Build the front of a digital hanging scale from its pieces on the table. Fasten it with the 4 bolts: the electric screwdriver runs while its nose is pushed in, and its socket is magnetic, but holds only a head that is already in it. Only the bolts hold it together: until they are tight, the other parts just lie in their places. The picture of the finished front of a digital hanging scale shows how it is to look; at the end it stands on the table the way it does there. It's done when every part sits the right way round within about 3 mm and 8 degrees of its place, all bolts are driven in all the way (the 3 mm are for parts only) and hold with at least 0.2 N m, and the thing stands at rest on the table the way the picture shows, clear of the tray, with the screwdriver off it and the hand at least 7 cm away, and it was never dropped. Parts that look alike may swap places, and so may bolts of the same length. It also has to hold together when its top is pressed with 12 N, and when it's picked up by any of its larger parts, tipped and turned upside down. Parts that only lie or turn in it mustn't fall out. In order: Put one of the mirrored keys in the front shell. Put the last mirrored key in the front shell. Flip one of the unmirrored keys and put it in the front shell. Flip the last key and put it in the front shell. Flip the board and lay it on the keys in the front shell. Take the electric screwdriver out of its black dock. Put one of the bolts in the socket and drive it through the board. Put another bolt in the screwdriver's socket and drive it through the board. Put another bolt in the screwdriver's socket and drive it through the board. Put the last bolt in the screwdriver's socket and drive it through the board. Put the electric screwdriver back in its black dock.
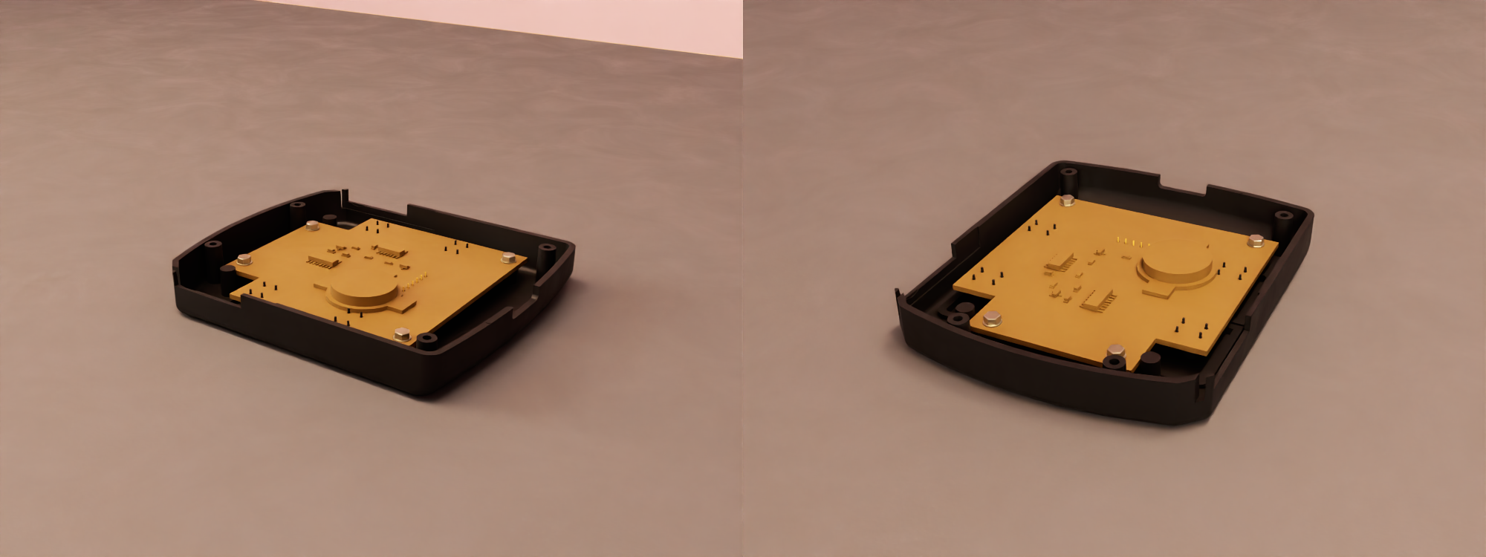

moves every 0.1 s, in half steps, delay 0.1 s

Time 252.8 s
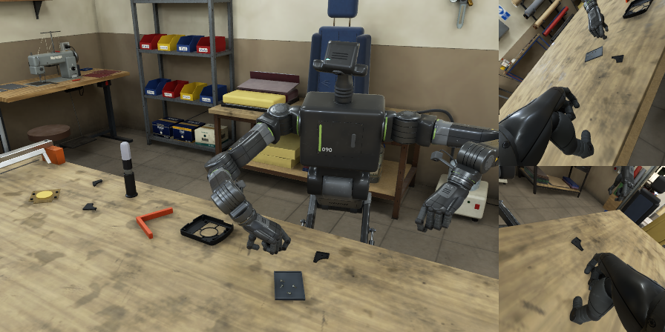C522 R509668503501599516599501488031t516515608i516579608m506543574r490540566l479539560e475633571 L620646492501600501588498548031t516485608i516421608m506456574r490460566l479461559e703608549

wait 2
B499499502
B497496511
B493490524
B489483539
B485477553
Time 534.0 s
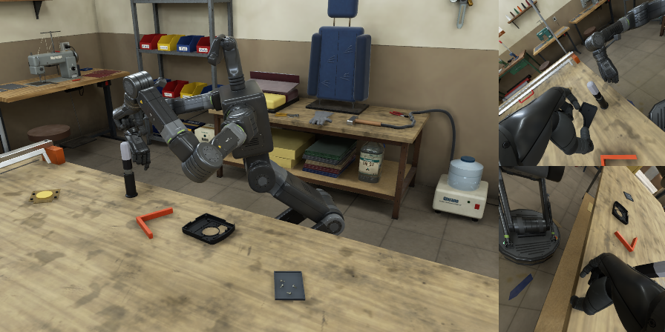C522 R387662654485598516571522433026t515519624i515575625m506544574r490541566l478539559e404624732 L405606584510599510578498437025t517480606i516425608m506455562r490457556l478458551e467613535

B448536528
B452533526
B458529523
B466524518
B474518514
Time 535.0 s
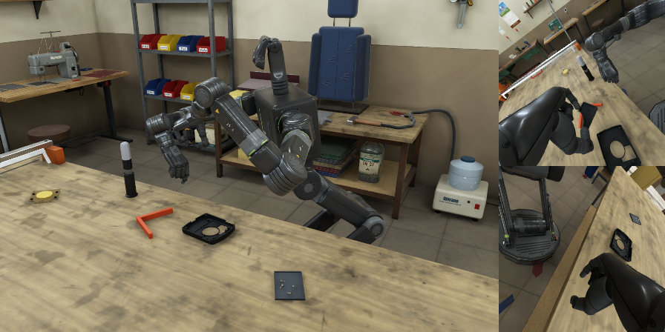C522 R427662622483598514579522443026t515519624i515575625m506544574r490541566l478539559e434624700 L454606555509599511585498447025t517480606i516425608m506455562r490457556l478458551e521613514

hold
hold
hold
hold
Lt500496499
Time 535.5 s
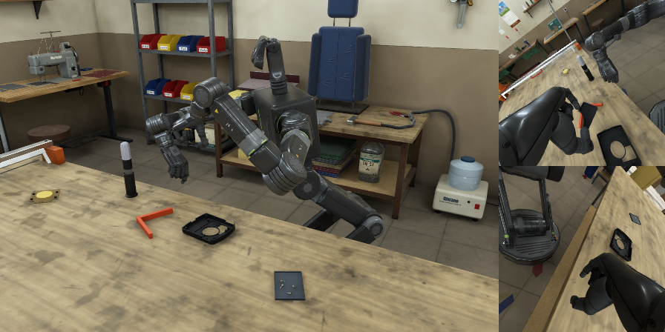C522 R427662622484598514579522443026t515519624i515575625m506544574r490541566l478539559e434624700 L454606555509599511585498447025t517480606i516425608m506455562r490457556l478458551e521613514

hold
hold
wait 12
L502498502
L504506502500502500500
L506516502500506500500
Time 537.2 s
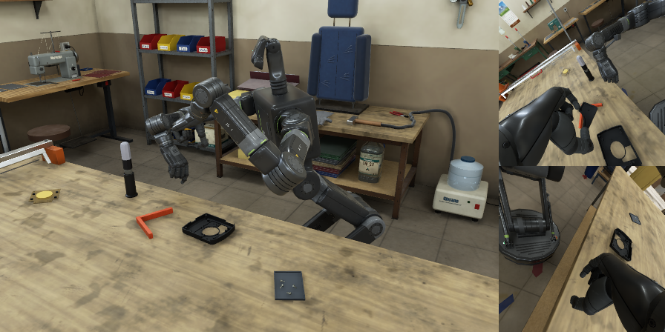C522 R427662622484598514579522443026t515519624i515575625m506544574r490541566l478539559e434624700 L453606555509599511585498447025t517480606i516425608m506455562r490457556l478458551e521613514

L512532499498514502500
L516546495498520502500
L523562492498524502500
L523574492498528502500
L525580492498530502500
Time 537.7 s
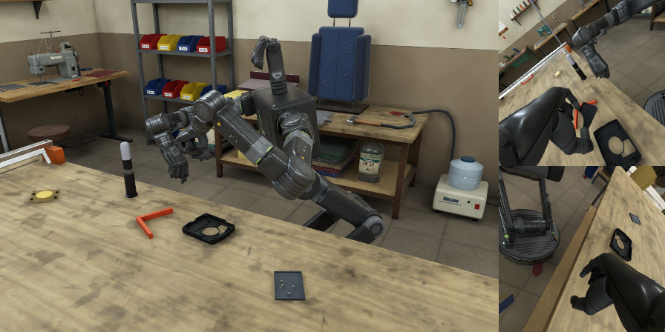C522 R427662622484598514579522443026t515519624i515575625m506544574r490541566l478539559e434624700 L457617554510599509577498436025t517480606i516425608m506455562r490457556l478458551e527616513

L522582494498532502500
L522580494498530502500
L524578494498530502500
L526578494498530502500
L529578492500532502500
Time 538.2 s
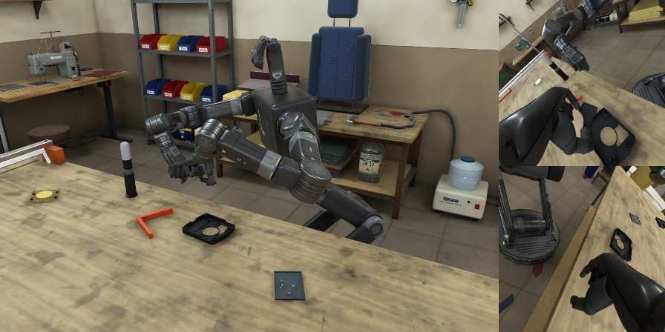C522 R427662622484598514579522443026t515519624i515575625m506544574r490541566l478539559e434624700 L462637551509599504558498419025t517480606i516425608m506455562r490457556l478458551e539619512

L527580492500532504500
L522582494500530504500
L522582494498530504500
L522580494498530502500
L520572493498528502500t500497500e504508502
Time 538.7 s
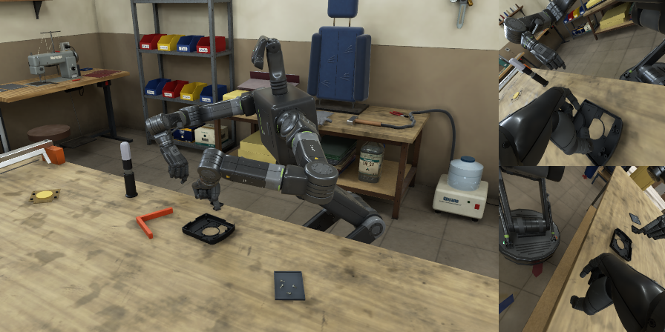C522 R427662622484598514579522443026t515519624i515575625m506544574r490541566l478539559e434624700 L468657549508600502535499406025t517480606i516426608m506455562r490457556l478458551e545619512

L516564497498524502500
L512544501498518502500t500496499i501506498
L510530503500512502500t501495499
hold
L504502502500502500500
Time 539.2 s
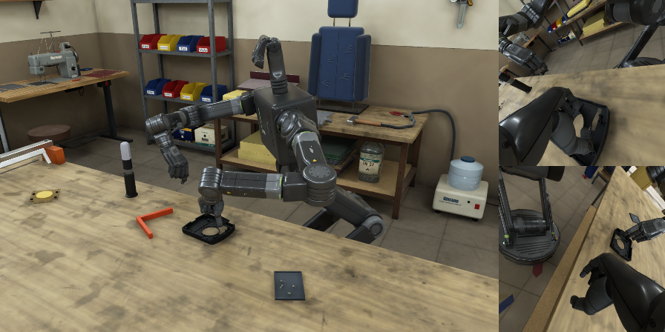C522 R427662622484598514579522443026t515519624i515575625m506544574r490541566l478539559e434624700 L471669548507600500520498402025t516480607i517426608m506455562r490457556l478458551e545622513

hold
hold
Lt500494499
hold
hold
hold
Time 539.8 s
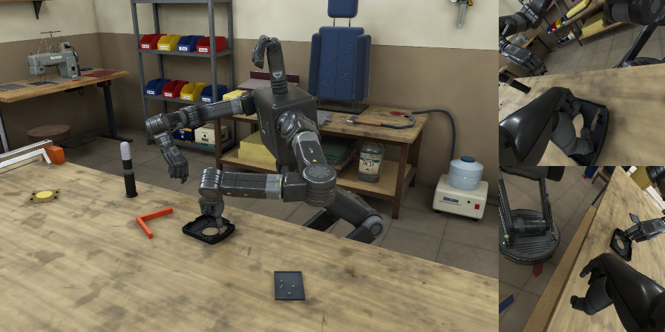C522 R427662622484598514579522443026t515519624i515575625m506544574r490541566l478539559e434624700 L471670548507600500519498402025t516480607i517426608m506455562r490457556l478458551e545622513

hold
hold
hold
hold
hold
hold
hold
hold
Lt501494498
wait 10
Li500505499
hold
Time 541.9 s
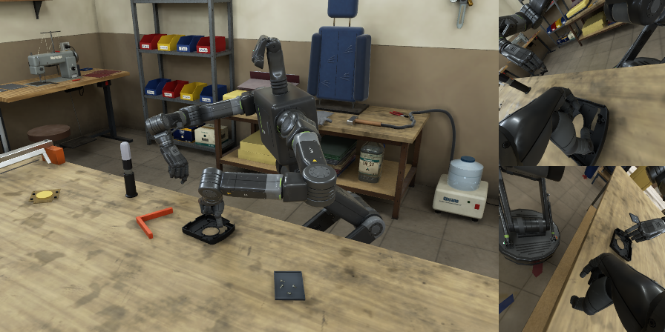C522 R427662622484598514579522443026t515519624i515575625m506544574r490541566l478539559e434624700 L471670548507600500519498402025t516480607i517426608m506455562r490457556l478458551e545622513

hold
hold
Lt501495499i501506498
hold
L500498502t501494499
L498504506500496496500t501491498i501509497m500500501
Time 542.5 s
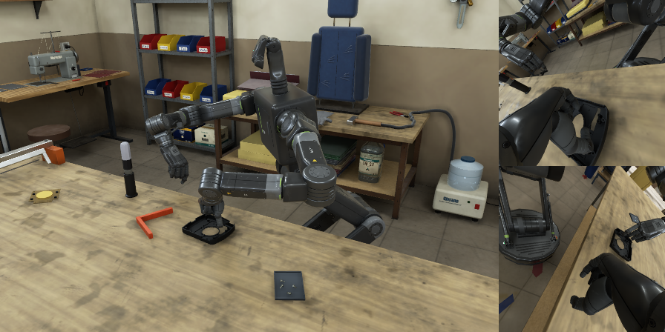C522 R427662622484598514579522443026t515519624i515575625m506544574r490541566l478539559e434624700 L471670548507600500519498402025t517480607i516426608m506455562r490457556l478458551e545622513

L495512510503492490500i502510497
L495522512503490488500t501490497
L495528510503492490500
L498526506502494494500m500500499
L500518504t501492498i501508498
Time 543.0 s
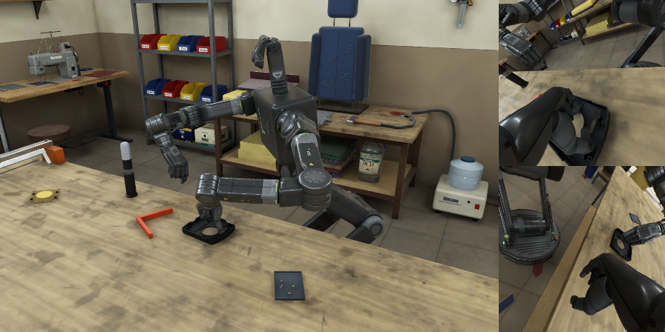C522 R427662622484598514579522443026t515519624i515575625m506544574r490541566l478539559e434624700 L470675550514599502525499403025t517480607i517426608m506455563r490457556l478458551e543626513

L502510502t500497499i500503499m500500499
L502506502t500501500i500499500m500500501
hold
L502498502t500502500i500498500
L502490502t500502500i500498500m500501504r500501502l500501501
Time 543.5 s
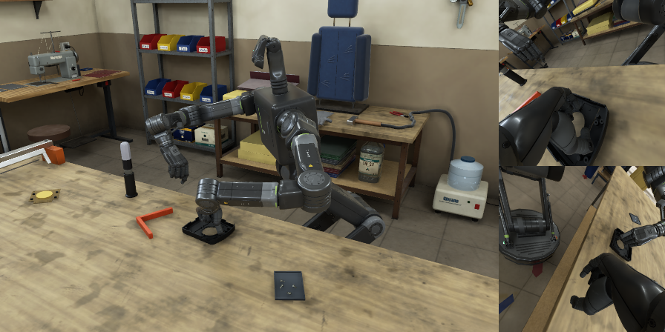C522 R427662622484598514579522443026t515519624i515575625m506544574r490541566l478539559e434624700 L470677550514599503526499403026t517481607i517425608m506455563r490457556l478458551e542627514

L502482502m500500506r500502506l500502505
L502476498498502502500t498506505i498494505m500500506r500501504l500501504
L504472494494504504500t498510512i498489513m500500506r500502506l500501503
L511472487490506505500t499512515i499487515m500501505r500501505l500500502
L517476481485506507500t502510511i500492510r500502503
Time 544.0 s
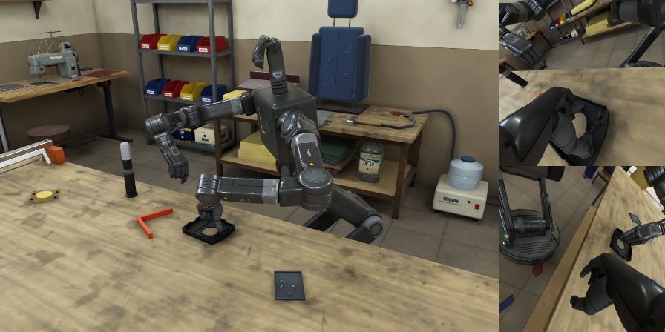C522 R427662622484598514579522443026t515519624i515575625m506544574r490541566l478539559e434624700 L470673549513599500524497403040t515490616i515414619m506456572r490459563l478460556e543625513

L524478478483508509500t501504506r500500502l500500502
L526480476483510511500i500500501
L524484478485508511500t499501501l501501503
L519492481487506507500
L515506489492504505500
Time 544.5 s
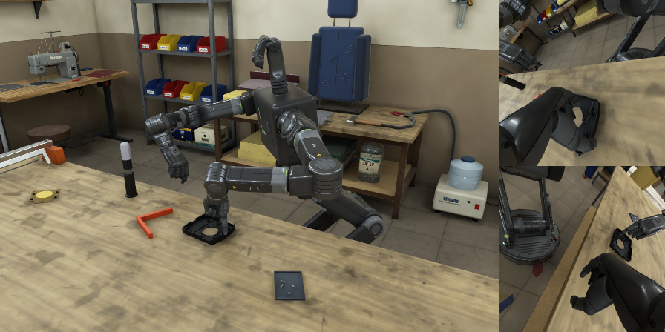C522 R427662622484598514579522443026t515519624i515575625m506544574r490541566l478539559e434624700 L475669543505599487519487403050t516497625i515409625m506456574r490460566l479461559e549616512

L508520495
L504524500
L502518502
L500508504
hold
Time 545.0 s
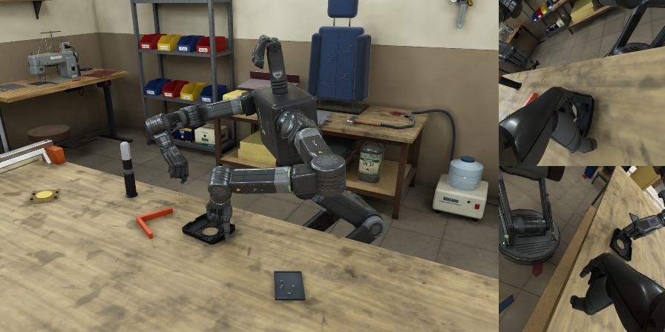C522 R427662622484598514579522443026t515519624i515575625m506544574r490541566l478539559e434624700 L476673542503599485517485403051t515498625i515409625m506456574r490460566l479461560e551614512

L502500502
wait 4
L502498502498500500500
hold
hold
hold
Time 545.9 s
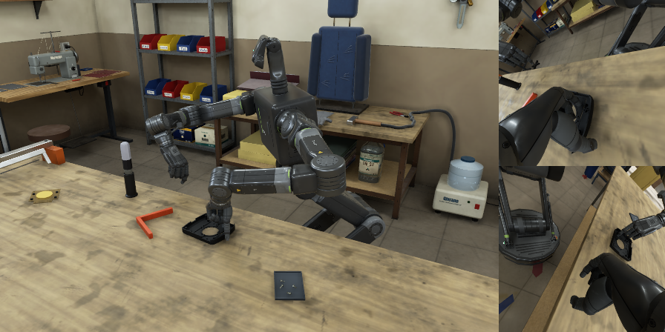C522 R427662622484598514579522443026t515519624i515575625m506544574r490541566l478539559e434624700 L476673542503599485517484403051t515498625i515409625m506456574r490460566l479461560e551614512

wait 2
L502500502
L504500502
L508500503i501499501
L510500505
L510500505
L510500505i501500500
L510498503
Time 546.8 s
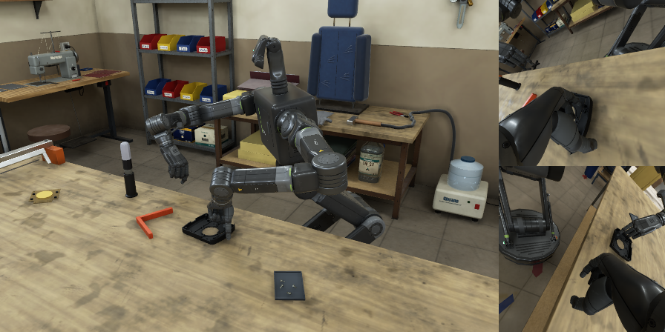C522 R427662622484598514579522443026t515519624i515575625m506544574r490541566l478539559e434624700 L478673542503599485518484403051t515498625i515408626m506456574r490460566l479461560e552612512

L512498505i501500499
L510498505
L510498505i500500499
Li499500500
L506500502
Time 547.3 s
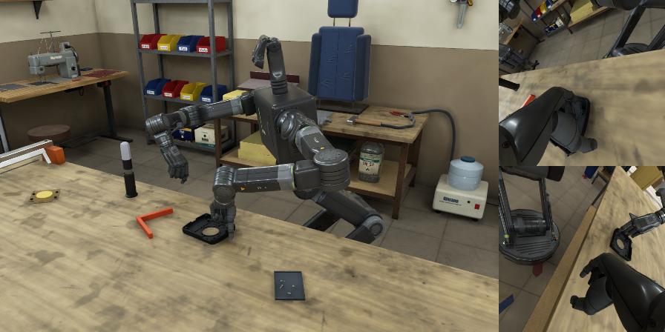C522 R427662622484598514579522443026t515519624i515575625m506544574r490541566l478539559e434624700 L480674543503599484518484403051t515498625i516409625m506456574r490460566l479461560e554610512

hold
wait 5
Li501499501
hold
hold
L502496502i502500500
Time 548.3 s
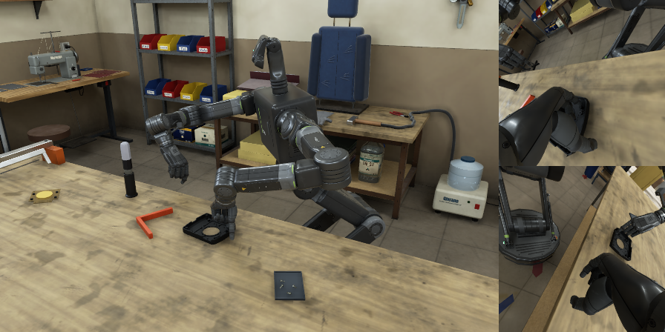C522 R427662622484598514579522443026t515519624i515575625m506544574r490541566l478539559e434624700 L480674543503599485518484403051t516498625i514409626m506456574r490460566l479461560e554609512

L502490504
L500480506t500498499i501501499
L493472508t500494494i499497499
L483470511t500490487
L469474518t501488489i500505500e470556500
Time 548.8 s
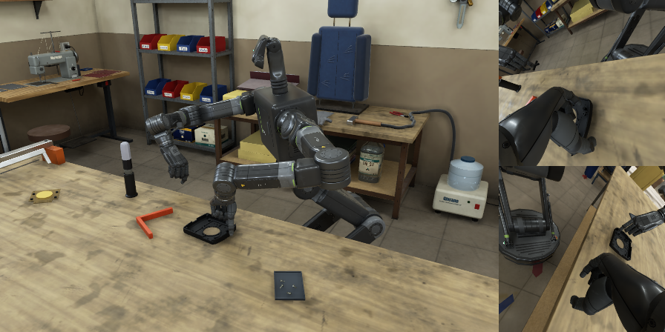C522 R427662622484598514579522443026t515519624i515575625m506544574r490541566l479539559e434624700 L479670543503599484517484403046t516493621i515408625m506456574r490460566l479461560e554609512

L460480521t501485500i501522498m500500498r500500498l500500498
L467488520t501479501i503536487m500500497r500500497l500500497
L479492513t498504497i500503485m500500501r500500501l500500501
L491494507t498510492l500500502
Lt500512494i499486494
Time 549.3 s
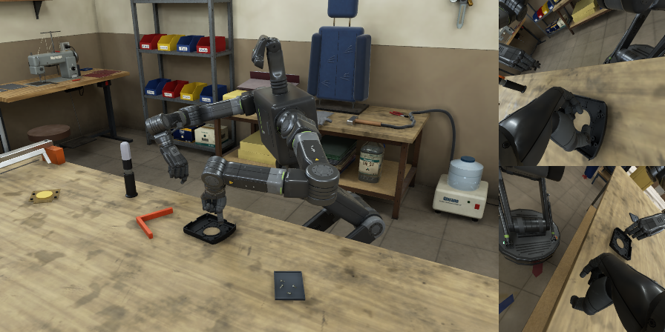C522 R427662622484598514579522443026t515519624i515575625m506544574r490541566l479539559e434623700 L472667547503599484517484403020t515478614i516429613m506456573r490460565l479461559e547621513

Lt501504496
Lt500501497
Lt500500498
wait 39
L502500502500500498500
L502506506506500496500
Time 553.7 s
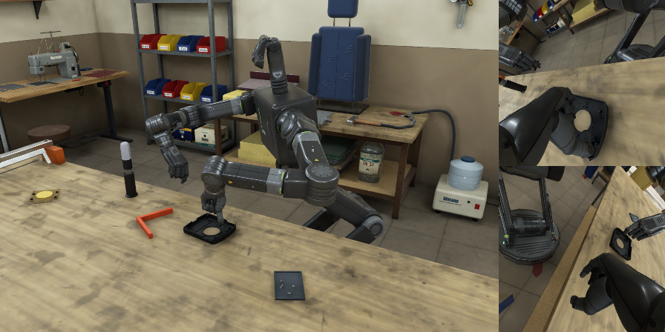C522 R427662622484598514579522443026t515519624i515575625m506544574r490541566l479539559e434623700 L472667547503599484517484403031t516485607i516421608m506456574r490460566l479461560e546622513

L499516510513498493500
L499532516519496487500
L499540518521494485500
L499540514517496487500
L499530508511498491500
